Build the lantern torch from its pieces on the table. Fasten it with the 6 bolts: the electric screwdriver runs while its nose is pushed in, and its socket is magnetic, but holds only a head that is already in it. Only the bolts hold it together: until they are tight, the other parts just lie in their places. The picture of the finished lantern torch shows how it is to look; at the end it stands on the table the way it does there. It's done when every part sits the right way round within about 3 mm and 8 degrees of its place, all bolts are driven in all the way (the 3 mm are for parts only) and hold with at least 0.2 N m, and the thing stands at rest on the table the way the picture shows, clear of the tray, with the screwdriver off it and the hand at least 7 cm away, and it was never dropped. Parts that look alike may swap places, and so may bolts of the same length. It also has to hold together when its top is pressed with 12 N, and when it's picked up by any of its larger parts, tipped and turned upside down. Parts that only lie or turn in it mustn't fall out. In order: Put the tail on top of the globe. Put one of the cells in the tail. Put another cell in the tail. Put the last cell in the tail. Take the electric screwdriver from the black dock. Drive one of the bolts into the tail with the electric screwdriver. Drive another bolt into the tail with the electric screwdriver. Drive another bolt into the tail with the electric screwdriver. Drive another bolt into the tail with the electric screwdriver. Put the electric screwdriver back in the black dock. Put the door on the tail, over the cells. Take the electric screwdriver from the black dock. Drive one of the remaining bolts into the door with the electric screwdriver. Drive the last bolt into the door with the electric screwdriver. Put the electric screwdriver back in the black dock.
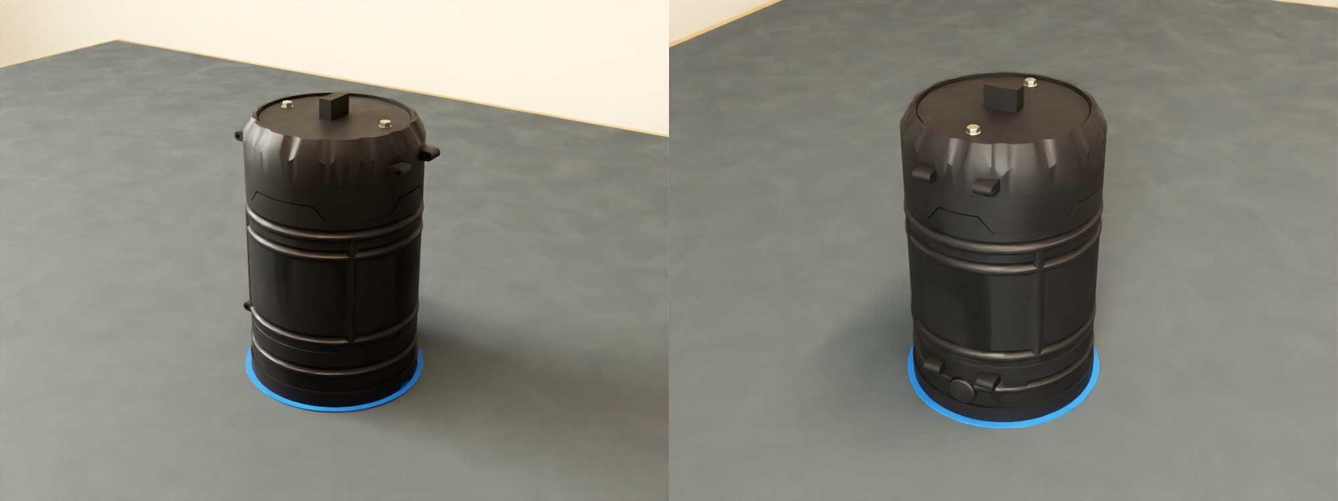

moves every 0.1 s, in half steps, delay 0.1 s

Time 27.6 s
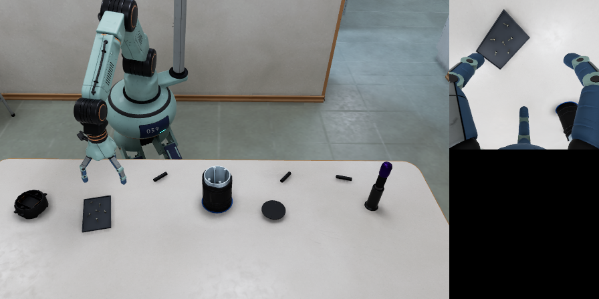C542 R400735484501600500590499543129t500427646i563536646m437536646e415630559

R406514487500518502500
R408514488498518500500t500499500i501501500m499501500
R408514490498516500500
R404514491500516502500
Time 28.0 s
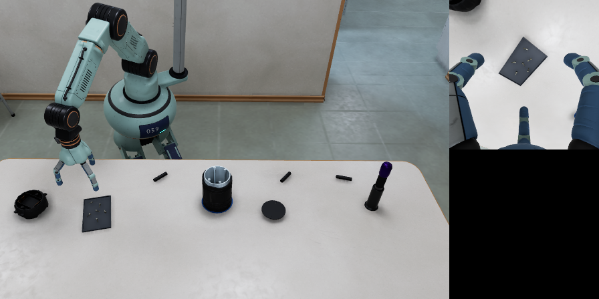C542 R382738481501600500595499532129t500427646i563536646m437536646e406634554

R408514492500516502500
R410516490500518502500
R408516488500518502500
R405516487500520502500
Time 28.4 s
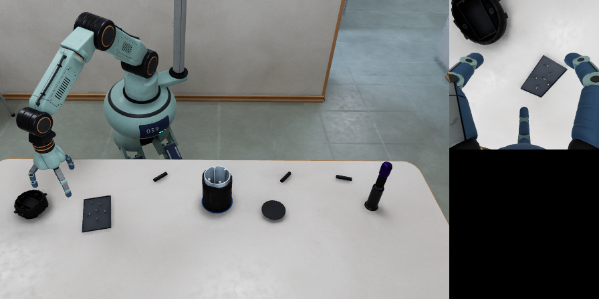C542 R359741479500600500598500518131t500426646i564537646m436537646e396641550

R410516488498522500500
R417518486498522500500
R422518488500524502500
R432518491500524502500
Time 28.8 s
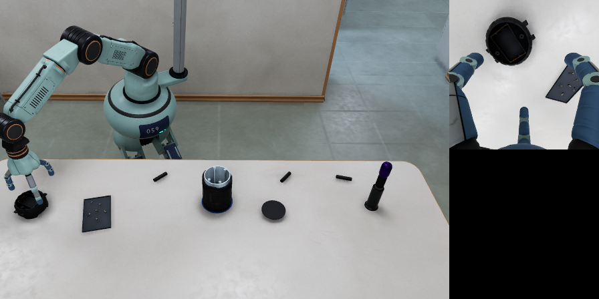C542 R340745476501600500600499502131t500426646i564537646m436537646e384651545

R446516493500522502500
R462514496498518500500
R476510497498512500500
R486508497500508500500
